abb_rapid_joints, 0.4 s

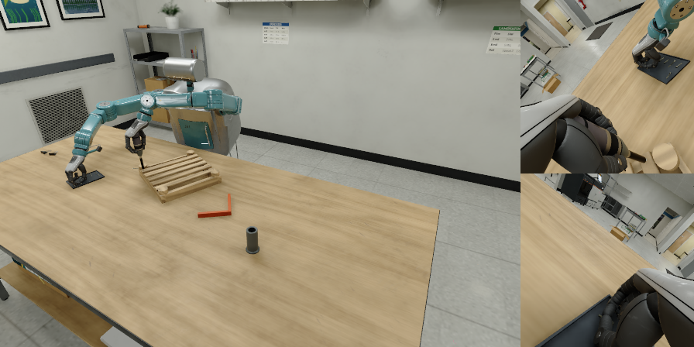R joints 107 40 -99 65 75 -38 40, 776 -284 -1, 11 16 -98, 99 -5 10, 0, tips 18 39 106, 19 52 108, 7 44 66. L joints 132 12 -99 79 88 -67 46, 639 -13 162, -5 5 -100, -91 40 7, 25, tips 17 -26 123, 24 -66 124, 6 -66 123. Torso joints 107. Base. Camera 1680 975 761, -82 -31 -49, -34 94 -2
T_ROB_R: MoveAbsJ [107.3,39.9,-99.3,64.5,74.5,-38.4,40.2], vmax, fine, tool0;
T_ROB_R: g_MoveTo 0.0;
T_ROB_R: Set_thumb [17.7,39.1,105.8];
T_ROB_R: Set_index [19.1,51.8,107.8];
T_ROB_R: Set_middle [6.8,43.5,65.6];
T_ROB_L: MoveAbsJ [132.1,12.1,-99.1,79.1,88.3,-66.9,46.2], vmax, fine, tool0;
T_ROB_L: g_MoveTo 25.0;
T_ROB_L: Set_thumb [17.2,-26.0,123.5];
T_ROB_L: Set_index [24.0,-65.9,123.9];
T_ROB_L: Set_middle [6.4,-65.9,123.4];
Set_torso [106.9];
Set_base [0.0,0.0,0.0];

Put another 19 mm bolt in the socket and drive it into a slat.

T_ROB_R: MoveAbsJ [108.2,40.2,-98.9,65.2,74.7,-39.6,40.0], vmax, fine, tool0;
T_ROB_R: Set_thumb [18.0,42.1,104.6];
T_ROB_R: Set_index [20.1,48.2,105.6];
T_ROB_R: Set_middle [6.8,44.5,62.7];
T_ROB_L: MoveAbsJ [132.2,12.1,-99.1,79.1,88.4,-67.0,46.1], vmax, fine, tool0;
T_ROB_L: g_MoveTo 9.7;
T_ROB_L: Set_thumb [19.2,-59.7,108.7];
T_ROB_L: Set_index [21.9,-51.7,119.0];
T_ROB_L: Set_middle [5.9,-51.8,116.4];
